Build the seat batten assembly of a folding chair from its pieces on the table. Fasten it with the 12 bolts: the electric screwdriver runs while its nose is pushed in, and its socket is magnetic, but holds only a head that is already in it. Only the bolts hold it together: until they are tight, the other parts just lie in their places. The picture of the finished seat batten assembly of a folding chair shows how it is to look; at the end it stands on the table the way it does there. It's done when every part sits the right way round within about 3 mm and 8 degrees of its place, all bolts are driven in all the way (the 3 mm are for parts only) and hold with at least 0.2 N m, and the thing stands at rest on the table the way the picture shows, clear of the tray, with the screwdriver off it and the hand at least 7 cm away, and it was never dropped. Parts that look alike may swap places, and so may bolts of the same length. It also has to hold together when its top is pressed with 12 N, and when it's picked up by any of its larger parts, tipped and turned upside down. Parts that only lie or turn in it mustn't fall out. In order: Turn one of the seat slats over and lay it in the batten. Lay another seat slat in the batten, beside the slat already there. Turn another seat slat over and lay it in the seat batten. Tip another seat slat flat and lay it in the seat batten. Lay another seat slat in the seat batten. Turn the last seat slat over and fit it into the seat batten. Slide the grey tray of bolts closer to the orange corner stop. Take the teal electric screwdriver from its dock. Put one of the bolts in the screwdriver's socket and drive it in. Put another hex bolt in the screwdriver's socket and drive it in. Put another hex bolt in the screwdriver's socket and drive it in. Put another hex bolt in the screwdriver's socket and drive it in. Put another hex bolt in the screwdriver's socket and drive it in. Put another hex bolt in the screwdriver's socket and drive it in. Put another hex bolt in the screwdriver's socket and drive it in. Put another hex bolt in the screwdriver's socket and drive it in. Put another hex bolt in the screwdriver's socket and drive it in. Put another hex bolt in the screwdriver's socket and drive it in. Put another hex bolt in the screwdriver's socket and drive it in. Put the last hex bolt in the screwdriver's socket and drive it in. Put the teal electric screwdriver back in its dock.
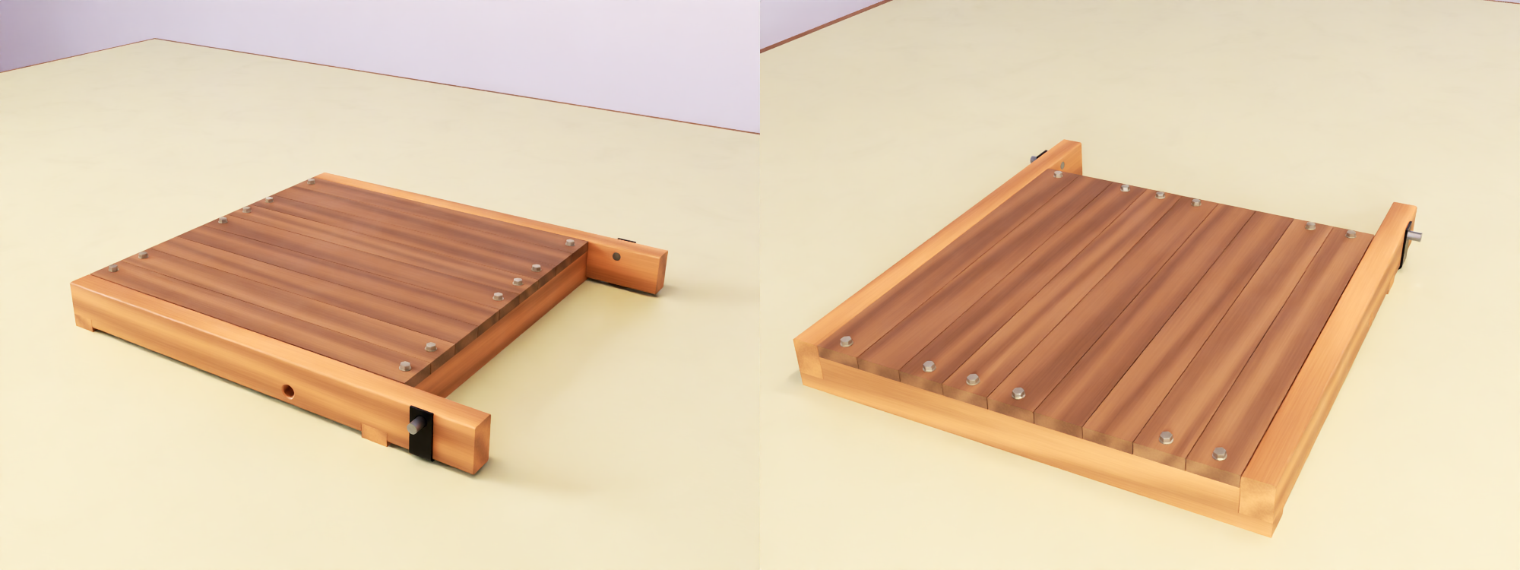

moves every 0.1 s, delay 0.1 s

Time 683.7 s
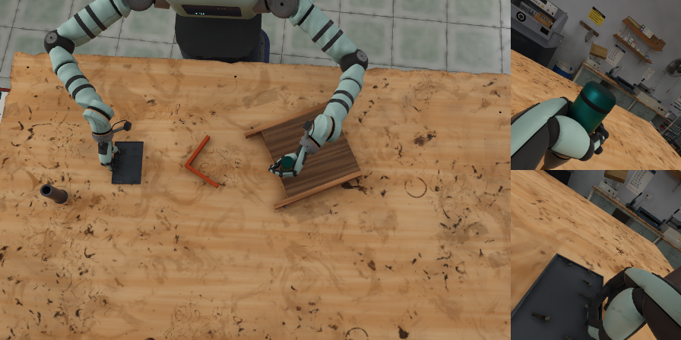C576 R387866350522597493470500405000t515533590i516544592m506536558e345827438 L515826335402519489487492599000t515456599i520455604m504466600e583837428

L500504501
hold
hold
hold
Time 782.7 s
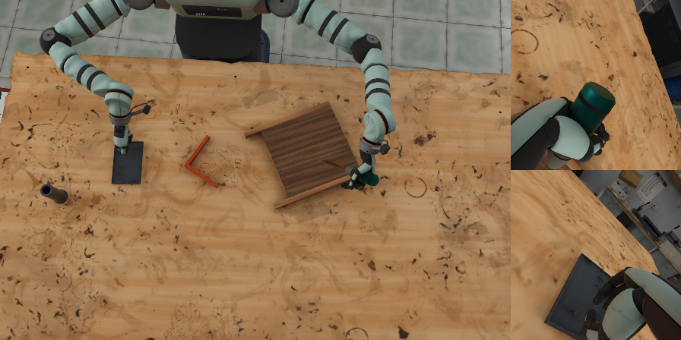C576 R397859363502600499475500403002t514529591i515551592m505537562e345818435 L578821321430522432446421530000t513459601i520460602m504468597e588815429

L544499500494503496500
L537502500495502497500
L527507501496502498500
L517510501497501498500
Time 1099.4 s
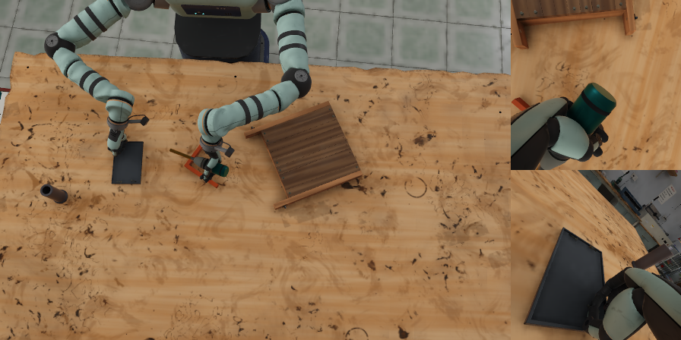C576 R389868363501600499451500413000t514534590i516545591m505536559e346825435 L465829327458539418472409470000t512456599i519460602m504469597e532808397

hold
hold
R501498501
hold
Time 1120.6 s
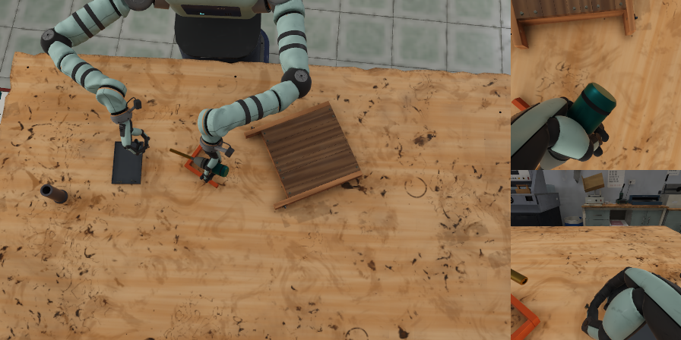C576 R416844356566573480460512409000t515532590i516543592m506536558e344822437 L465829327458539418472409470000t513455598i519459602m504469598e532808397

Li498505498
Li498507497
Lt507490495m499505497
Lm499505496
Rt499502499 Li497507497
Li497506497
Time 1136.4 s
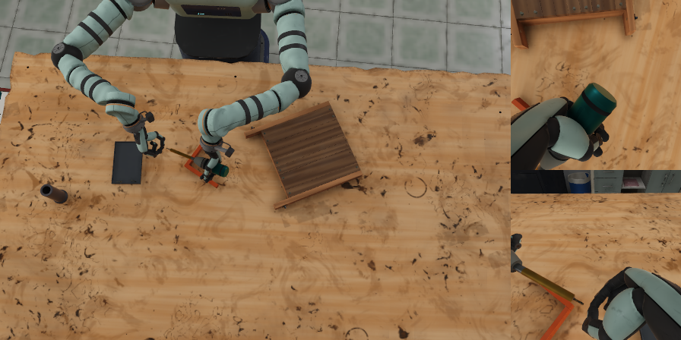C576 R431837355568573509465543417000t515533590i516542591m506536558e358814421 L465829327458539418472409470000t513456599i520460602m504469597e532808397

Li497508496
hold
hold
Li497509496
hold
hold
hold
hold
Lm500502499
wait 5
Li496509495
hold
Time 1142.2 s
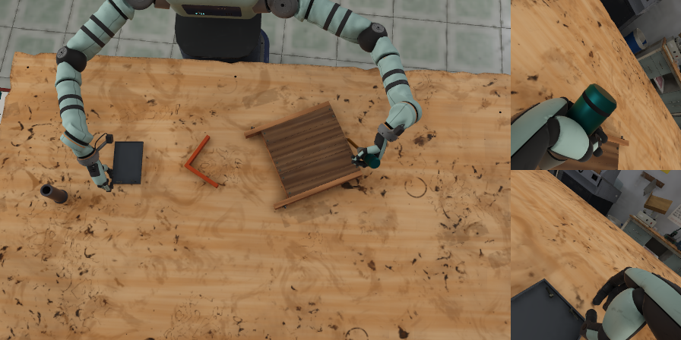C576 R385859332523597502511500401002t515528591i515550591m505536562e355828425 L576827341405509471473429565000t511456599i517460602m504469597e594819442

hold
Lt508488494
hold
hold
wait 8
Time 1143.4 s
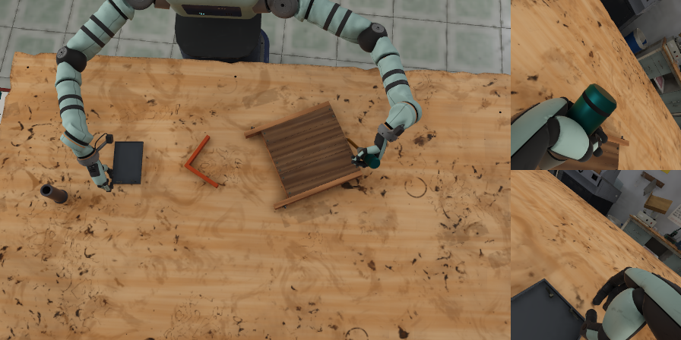C576 R385859332523597502511500401002t515528591i515550591m505536562e355828425 L576827341405509471473429565000t511456599i517460602m504469597e594819442

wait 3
Li499509496
Lt508487493
Li498508496
Lt505488494i496504498m499503498
Lt505489495i496505498
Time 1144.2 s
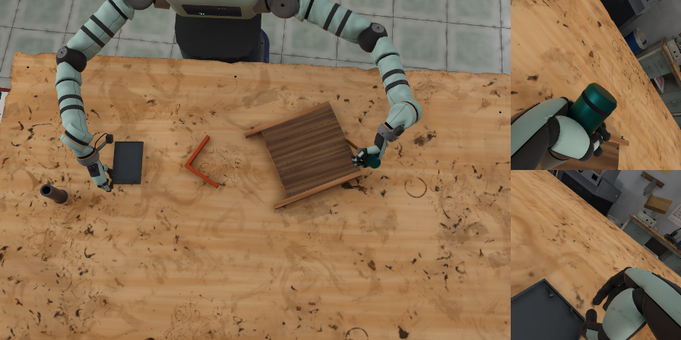C576 R385859332523597502511500401002t515528591i515550591m505536562e355828425 L576827341405509471473429565000t514455598i520460602m504469598e594819442

Li497508496
Li497510495
Lt506489494m500503498
Li497508496
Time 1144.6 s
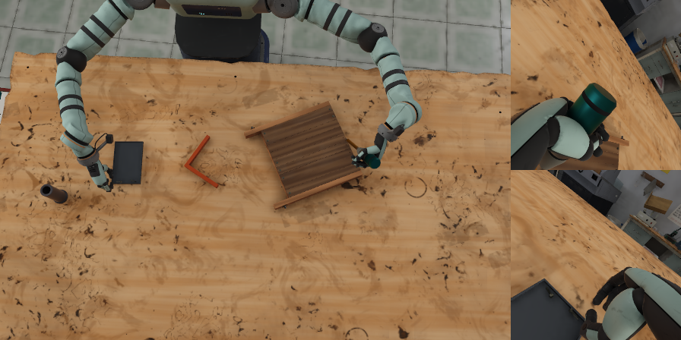C576 R385859332523597502511500401002t515528591i515550591m505536562e355828425 L576827341405509471473429565000t514455599i521460602m504469598e594819442

Li496506497
Lt504490495
Li496507496
Li497510495
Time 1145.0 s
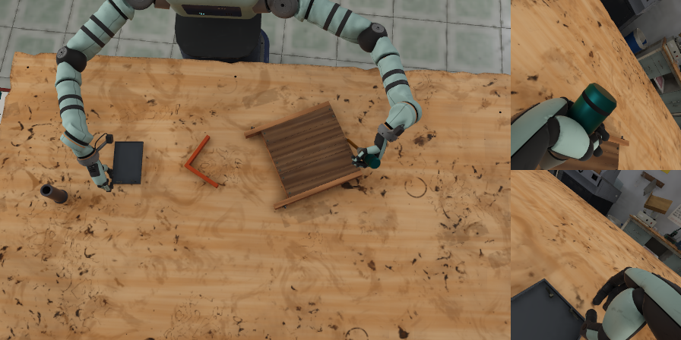C576 R385859332523597502511500401002t515528591i515550591m505536562e355828425 L576827341405509471473429565000t513454598i519459602m504469597e594819442

hold
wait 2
Li497509496
hold
hold
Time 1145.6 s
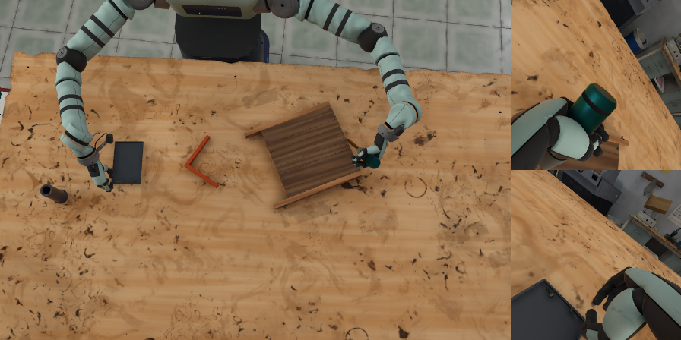C576 R385859332523597502511500401002t515528591i515550591m505536562e355828425 L576827341405509471473429565000t513455598i519459602m504469597e594819442

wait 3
R500499502 L498497502
R504505502500502500500 L496498502i497510495
R507512502500504500500 L495500503
R507515503500504500500 L495501504i497509496
R506514503499503499500 L495501504i496506497
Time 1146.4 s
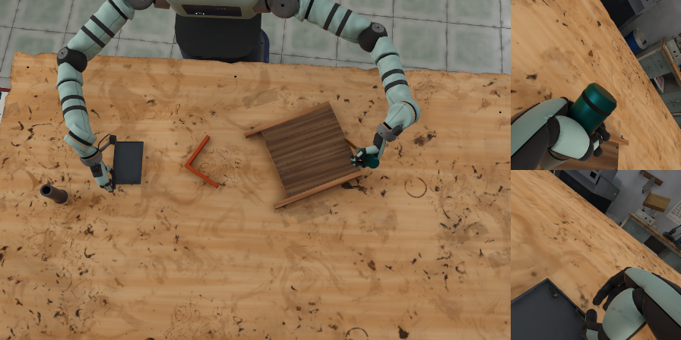C576 R388864333522597502507500400002t515528591i515550591m505536562e355830425 L575828342405510471473429565000t514455598i522461602m504469597e594819443

R502510503 L496501504
R500505504500501500500 L498501505i495507496
R500502507 L498500505i496509496
R499501509 L499500504i497510495m500502499
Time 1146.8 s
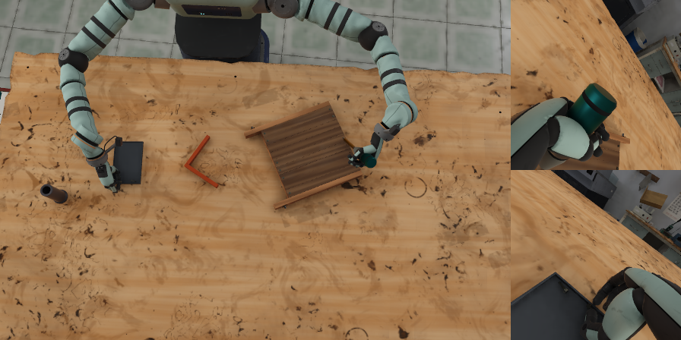C576 R389868334523597501505500400003t515528591i515552592m505537563e354832427 L574829343405509471473429565000t512454598i518459602m504470597e595820444

R499501511 L499500503i498511494
R498501512i501494499 L498500503
R498501512i501490498 Li497509496
R498500510i502487497 Li496508496
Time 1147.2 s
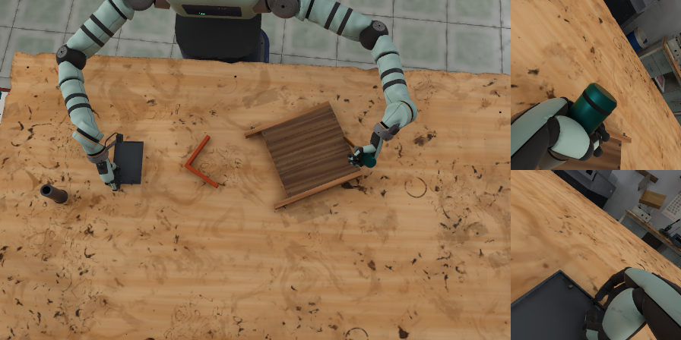C576 R389867337523597500504499400007t515528591i514560594m505537563e352831429 L574830343405510471473428564000t514455598i520460602m504470597e595820445

R497495508i502484496
R495486503i502488496 Li498511494
R492479500 Li500512494
R490479498i500502501 Li499511494
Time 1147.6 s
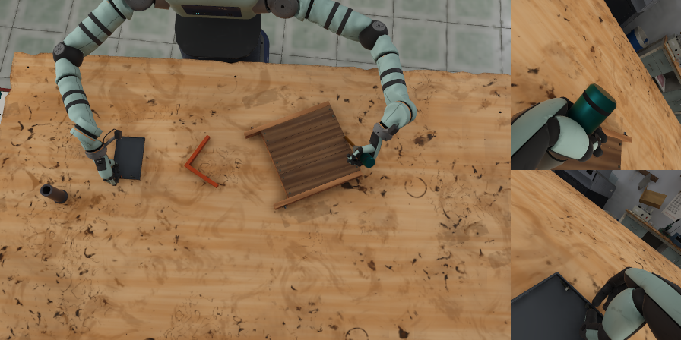C576 R386862338523597501505500400000t515529591i516545590m505536563e351829430 L574830343405510471473428564000t512455598i519460602m504470597e595820445

R493486498i499505502 Li498510495
R497494500i499505502
hold
hold
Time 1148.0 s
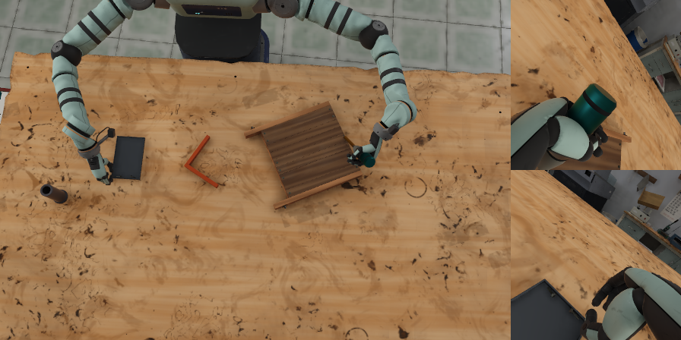C576 R385859338523597501505500400002t515529591i515550592m505537563e351827430 L574830343405510471473428564000t511455598i517460602m504470597e595820445

hold
hold
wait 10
L500498502499500500500
hold
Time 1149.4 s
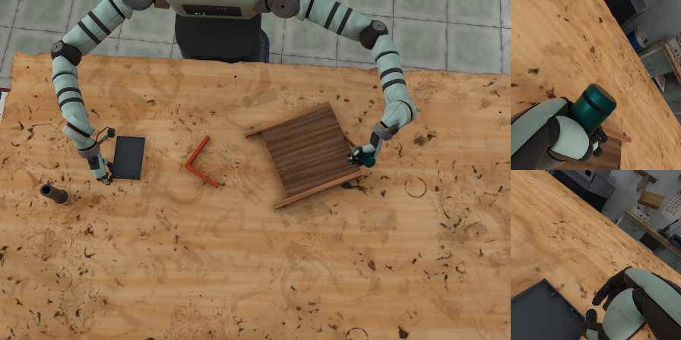C576 R385859338523597501505500400002t515529591i515550592m505537563e351827430 L574830343405509471473429565000t511455598i517460602m504470597e595820445

hold
hold
hold
hold
hold
hold
Lt508490495
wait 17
L499495500
L499492499
L501490498
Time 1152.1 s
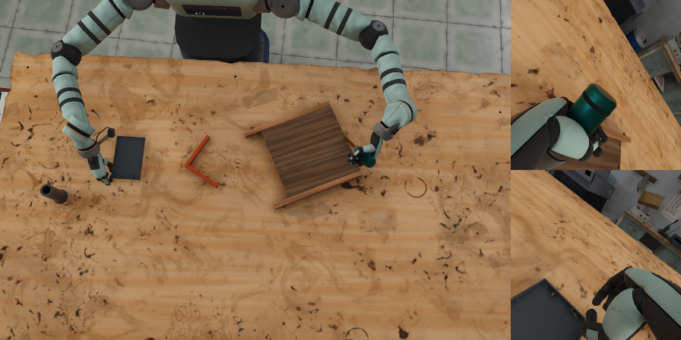C576 R385859338523597501505500400002t515529591i515550592m505537563e351827430 L574829343405509471473429565000t511455598i517460602m504470597e595820444

L502490497
L501492498
hold
hold
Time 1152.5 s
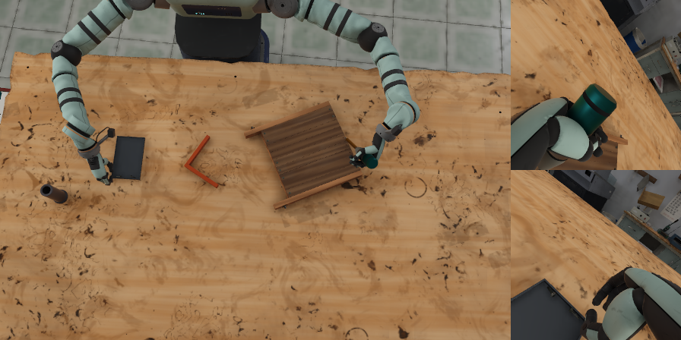C576 R385859338523597501505500400002t515529591i515550592m505537563e351827430 L575827341405509471473429565000t511455598i517460602m504470597e594819442

hold
hold
hold
hold
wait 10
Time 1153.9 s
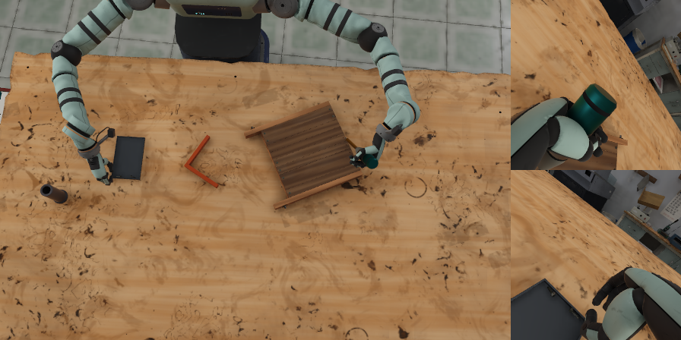C576 R385859338523597501505500400002t515529591i515550592m505537563e351827430 L575827341405509471473429565000t511455598i517460602m504470597e594819442

hold
hold
hold
hold
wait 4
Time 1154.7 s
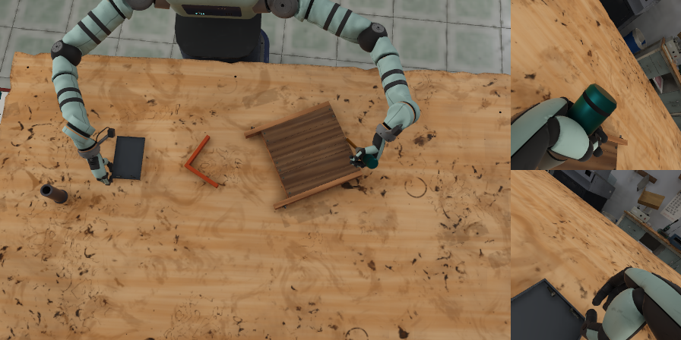C576 R385859338523597501505500400002t515529591i515550592m505537563e351827430 L575827341405509471473429565000t511455598i517460602m504470597e594819442

Lt509490495
hold
hold
hold
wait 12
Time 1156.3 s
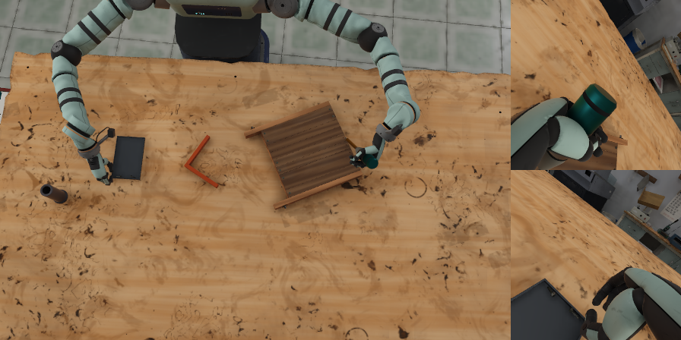C576 R385859338523597501505500400002t515529591i515550592m505537563e351827430 L575827341405509471473429565000t511455598i517460602m504470597e594819442

hold
hold
hold
hold
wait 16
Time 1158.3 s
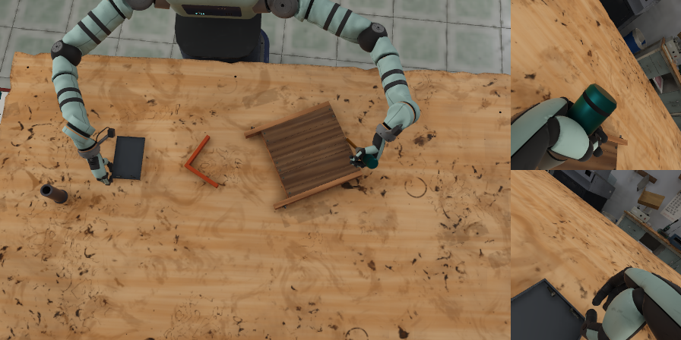C576 R385859338523597501505500400002t515529591i515550592m505537563e351827430 L575827341405509471473429565000t511455598i517460602m504470597e594819442

hold
hold
hold
hold
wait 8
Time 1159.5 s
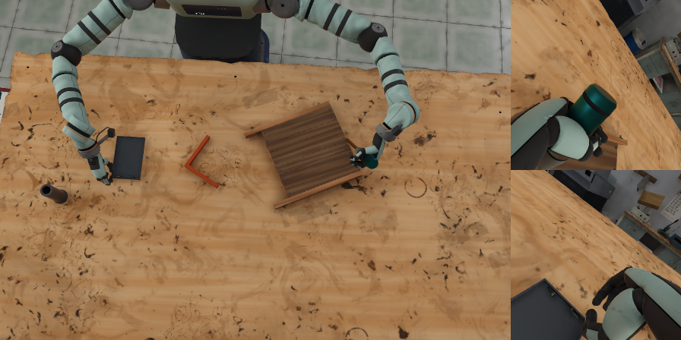C576 R385859338523597501505500400002t515529591i515550592m505537563e351827430 L575827341405509471473429565000t511455598i517460602m504470597e594819442

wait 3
Lt510490495
hold
R501501501 L499498502
R505507502500501500500 L498501502
R508513503 L497503503
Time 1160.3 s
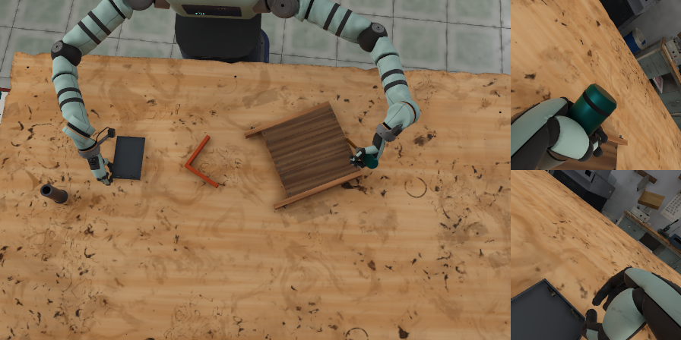C576 R385860338523597501504500400002t515529591i515550592m505537563e351828430 L575827341405509471473429565000t511455598i517460602m504470597e594819442

R507515502499501500500 L497502504
R504514501 L497502505
R502509502 L497501505
R500504504 L498500504
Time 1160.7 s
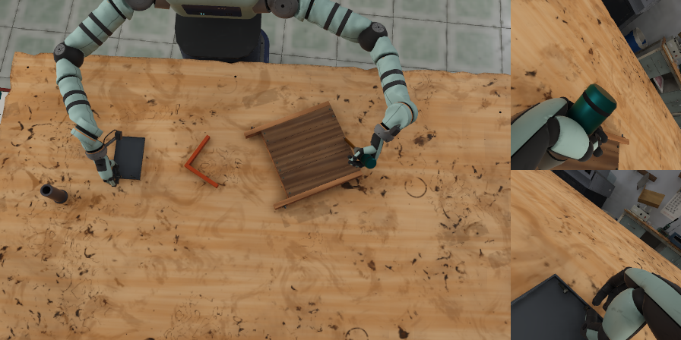C576 R388867338523597500503499400002t515529591i515550592m505537563e351831430 L574829342405509471473429565000t511455598i517460602m504470597e595820444

R499502507 L499500503i499509495
R499502508 L499500503
R498502509i500501501 Li499506497
R498501510 Li498500501
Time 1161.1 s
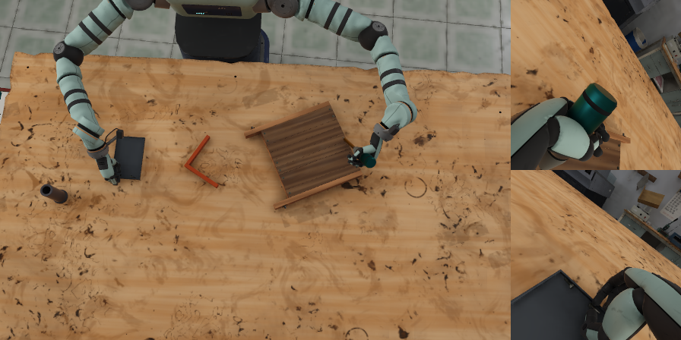C576 R388868340523597500503499400002t515529591i515550591m505537563e350831432 L574830343405509471473429565000t515455598i521461601m504470597e595820444

R499499509 Lt506491496
R499495507i499501501 Li497505498m499503498
R496488504 Lt506493497i497508496
R494482501
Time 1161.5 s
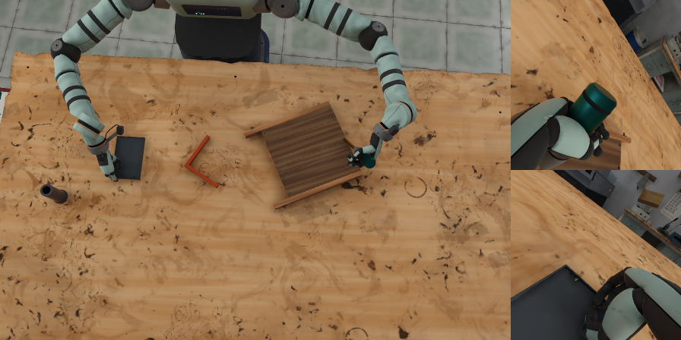C576 R388867343523597500503499400002t515528591i515551592m505537563e348830434 L574830343405510471473429565000t514454598i520458603m504469598e595820444

R491478499 Lt507492496m499505497
R490479498i500500499
R494487499 Lt506492496
hold
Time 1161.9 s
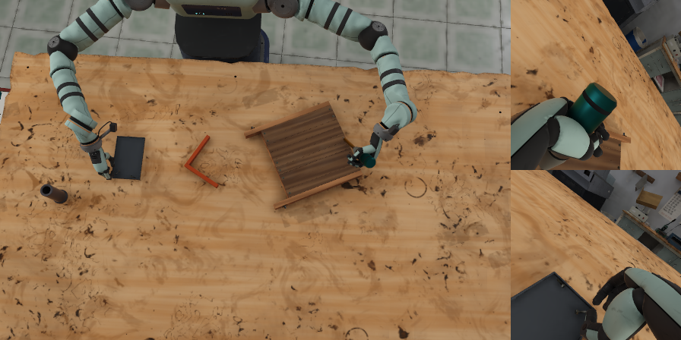C576 R384859342523597500503499400002t515528591i515551592m505537563e347826434 L574830343405509471473429565000t514454598i520459602m504470597e595820444

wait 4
Lm500504497
hold
Lm500503498
hold
Li497507497m500502499
Lt506493497
Li497508497
Li497509496
hold
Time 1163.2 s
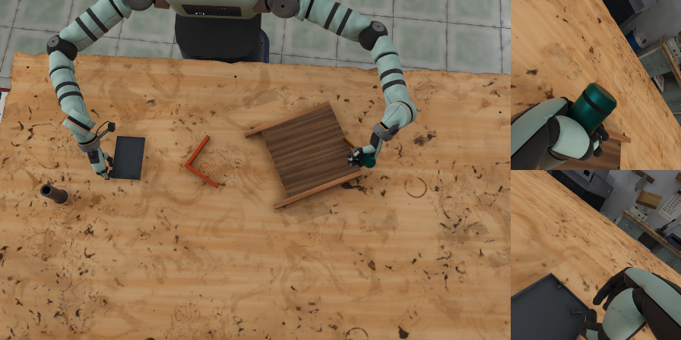C576 R384859342523597500503499400002t515528591i515551591m505537563e347826434 L574830343405509471473429565000t513454598i519459603m504470597e595820444

hold
Lt507492496i498510495
L499499502
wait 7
Lt507492497
hold
hold
hold
Lt507491496
hold
hold
hold
hold
hold
Lt507492496
hold
hold
hold
Lt507492497
hold
R500499501t500498500i500502500 L499498503
R502505500500495500500 L498495507496499498500
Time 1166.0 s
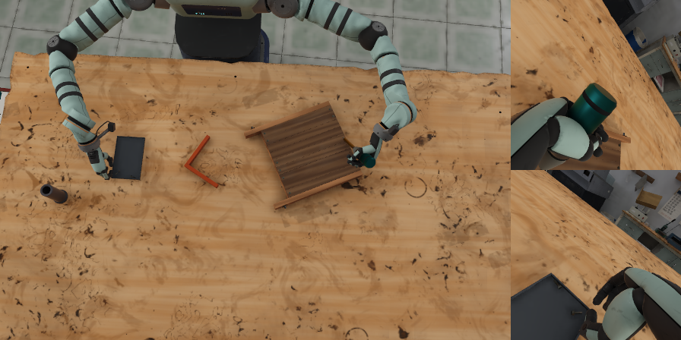C576 R384859342523597500503499400003t515528591i515551591m505537563e347826434 L574830343405509471473429565000t512455598i519459602m504470597e595820444

R505513499500490500500 L497492512491499497500
R505516499500490499500 L495489517487500497500
R504516499500492500500 L493487520485500496500
R502511501500496500500 L492488522484500495500
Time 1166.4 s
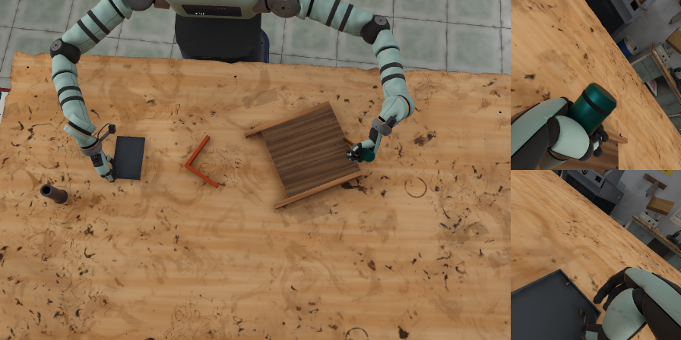C576 R386865341523597503516500401005t515527591i515553591m505537563e350831432 L572826348405510470470441575000t512455599i519459602m504470597e599820454

R500506503 L493489523483500495500
R499502505 L493491524483500496500
R499501507 L492493524483500496500
R499500508 L492494523483501496500
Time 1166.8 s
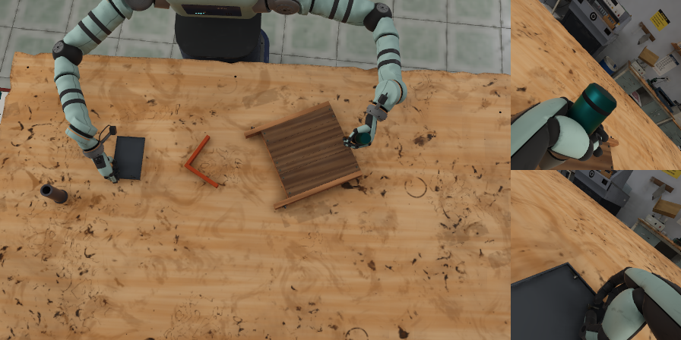C576 R386868342523597504518499402005t515527591i515552591m505537563e349832433 L569822357406510467466465587000t512455599i519459602m504470597e601826466

R499500509 L492496523484501496500
R498499509 L492496520487500496500
R497496508 L494497515490500497500
R497490504 L496498510494501498500
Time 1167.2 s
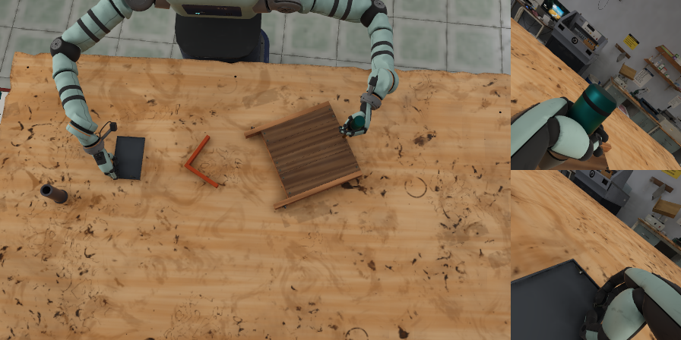C576 R386868346523597504518499402005t515527590i515553591m505537563e347831436 L566821366407508465464487592000t512455599i519459602m504470597e599836474

R496484501 L498499506497501499500
R493479498
R492479497 Lm500502499
R494486499 L499497502500500500500
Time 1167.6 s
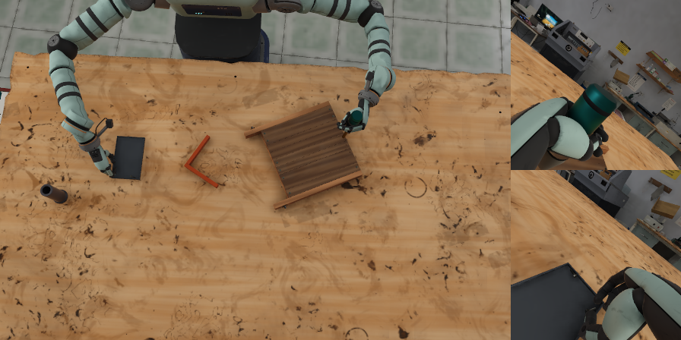C576 R384861345523597504518499402005t515527591i515553591m505537563e346827435 L566822367407507465464491593000t512455599i518459602m504470597e599838475

hold
hold
L499498501
hold
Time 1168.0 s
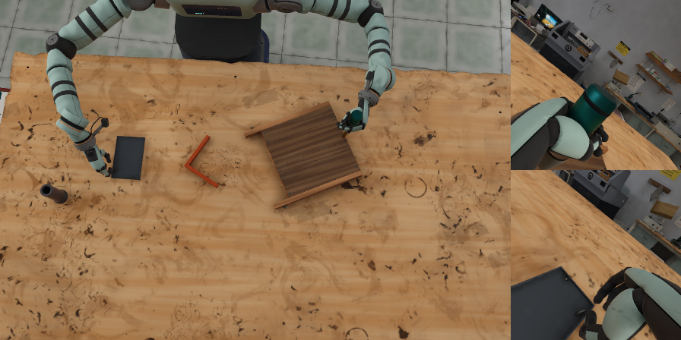C576 R383859345523597504518500402005t515527591i515553591m505537563e346827435 L566822367407507465465491593000t512455599i518459602m504470598e599838475

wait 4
Li498510495
hold
hold
Li498511494m500501499
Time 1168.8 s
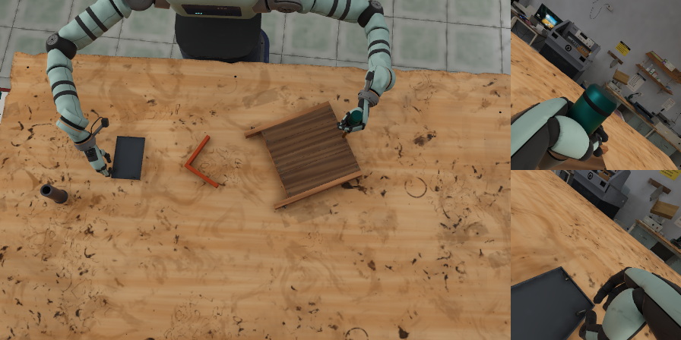C576 R383859345523597504518500402005t515527591i515553591m505537563e346827435 L566822367407507465465491593000t512455599i518460602m504470598e599838475

Lt508491496
Li498510495
Li498507496
Li498507497
Lt507492497
Li497507497
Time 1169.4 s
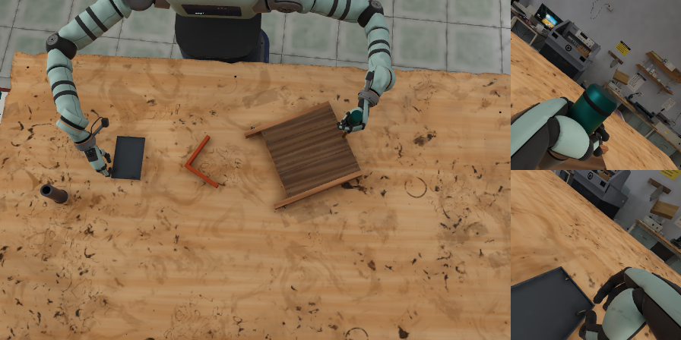C576 R383859345523597504518500402005t515527591i515553591m505537563e346827435 L566822367407507465464491593000t513455599i520459602m504469597e599838475

Li497507497
hold
Li497508496
Lm500502500
hold
Lt507492496i497510495
hold
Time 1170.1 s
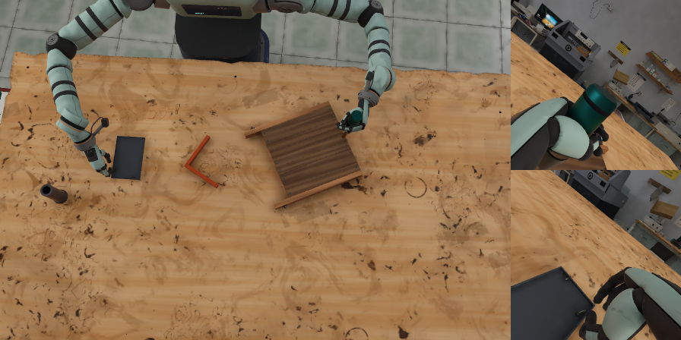C576 R383859345523597504518500402005t515527591i515553591m505537563e346827435 L566822367407507465465491593000t513455599i519459602m504469598e599838475

Li497508496m499503498
Lt505492497i496503499
Li497505498
Li497509495m500504497
